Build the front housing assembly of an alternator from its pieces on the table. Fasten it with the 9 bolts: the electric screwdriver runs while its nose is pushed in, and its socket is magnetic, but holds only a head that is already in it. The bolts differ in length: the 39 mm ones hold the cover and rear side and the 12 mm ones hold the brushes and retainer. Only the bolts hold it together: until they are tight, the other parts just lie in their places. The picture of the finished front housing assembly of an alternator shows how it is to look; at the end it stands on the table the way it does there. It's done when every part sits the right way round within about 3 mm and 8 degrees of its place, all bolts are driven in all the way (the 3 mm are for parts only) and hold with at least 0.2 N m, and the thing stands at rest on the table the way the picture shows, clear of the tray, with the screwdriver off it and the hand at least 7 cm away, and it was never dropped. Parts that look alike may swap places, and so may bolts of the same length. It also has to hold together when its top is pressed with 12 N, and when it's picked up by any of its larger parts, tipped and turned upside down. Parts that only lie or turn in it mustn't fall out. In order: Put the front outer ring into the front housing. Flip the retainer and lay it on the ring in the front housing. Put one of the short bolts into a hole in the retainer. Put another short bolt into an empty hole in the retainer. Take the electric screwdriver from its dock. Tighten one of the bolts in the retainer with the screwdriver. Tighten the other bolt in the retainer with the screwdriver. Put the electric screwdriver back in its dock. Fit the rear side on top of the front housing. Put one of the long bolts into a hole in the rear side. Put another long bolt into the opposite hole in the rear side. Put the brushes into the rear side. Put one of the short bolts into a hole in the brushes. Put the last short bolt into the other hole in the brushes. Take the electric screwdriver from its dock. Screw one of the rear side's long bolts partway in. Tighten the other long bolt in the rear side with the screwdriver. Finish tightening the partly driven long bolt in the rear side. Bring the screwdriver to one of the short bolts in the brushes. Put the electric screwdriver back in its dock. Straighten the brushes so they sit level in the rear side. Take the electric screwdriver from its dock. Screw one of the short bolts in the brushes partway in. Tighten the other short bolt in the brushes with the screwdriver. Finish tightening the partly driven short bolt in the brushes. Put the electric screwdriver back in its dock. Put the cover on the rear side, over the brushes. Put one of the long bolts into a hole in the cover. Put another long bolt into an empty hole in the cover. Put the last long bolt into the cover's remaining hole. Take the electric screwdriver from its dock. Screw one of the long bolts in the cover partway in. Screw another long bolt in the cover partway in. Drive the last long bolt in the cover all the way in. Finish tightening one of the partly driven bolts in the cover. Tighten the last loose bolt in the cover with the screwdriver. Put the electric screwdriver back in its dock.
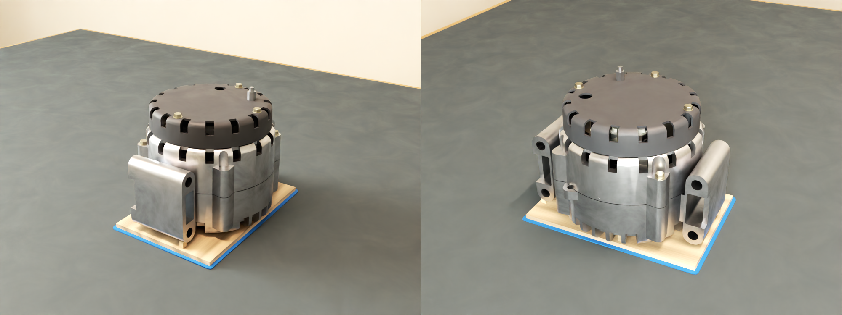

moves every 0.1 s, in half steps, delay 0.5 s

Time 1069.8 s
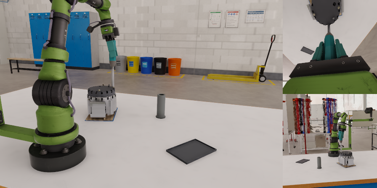C516 R470526508520598497504502600036e441470434

R498500500
hold
R500502500
R502504500
hold
R500504500
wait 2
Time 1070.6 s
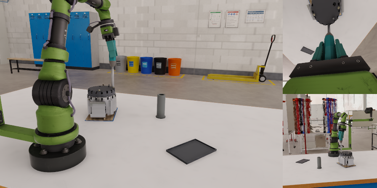C516 R470526508521598497504502600036e441470433

hold
hold
hold
hold
hold
